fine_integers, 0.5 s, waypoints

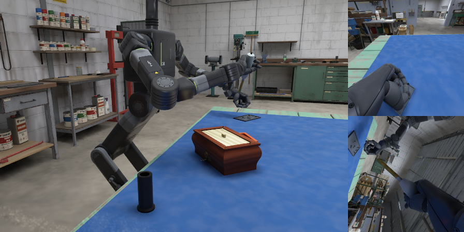R 520 27 324, 81 59 -7, -55 78 30, 0, tips 18 65 116, 21 79 126, 4 43 122, -12 60 120, -28 86 110. L 428 327 71, 17 -54 -83, -95 -31 0, 0, tips 18 -41 105, 19 -54 107, 7 -45 63, -11 -43 56, -22 -42 51. Base. Camera 597 -1242 401, -35 91 -24, 93 36 -1
51988,2736,32422,-2713,16645,7148,0,1778,6466,11633,2088,7850,12572,434,4315,12206,-1241,5951,12011,-2756,8553,10965,42794,32721,7124,21962,-15864,6761,0,1834,-4111,10522,1907,-5371,10687,681,-4461,6275,-1051,-4286,5587,-2168,-4175,5059,0,0,0

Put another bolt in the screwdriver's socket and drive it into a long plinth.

51703,9649,29234,-2846,16801,7131,0,1983,8764,10035,2040,7476,12565,554,3474,11754,-1234,5984,11993,-2748,8559,10962,42531,25733,9722,20752,-13044,10355,0,2034,-5645,9490,2224,-3876,9618,679,-4463,6268,-1070,-4304,5651,-2114,-4179,5045,0,12,1
